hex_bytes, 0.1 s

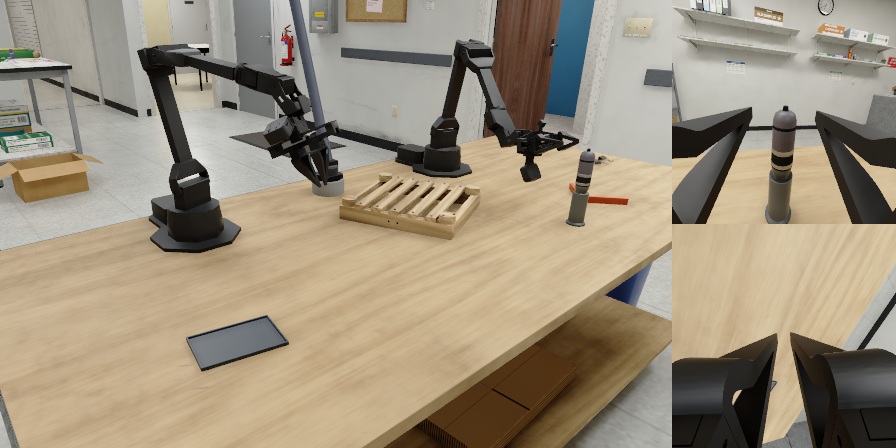R -32 314 1010, 37 91 -21, 86 -42 -29, 12. L 607 312 1336, 46 -17 -87, -88 -1 -47, 58. Camera 512, 0 37 93, 100 0 0

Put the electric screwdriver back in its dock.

800800800800800800D2B8088027F980080080020A
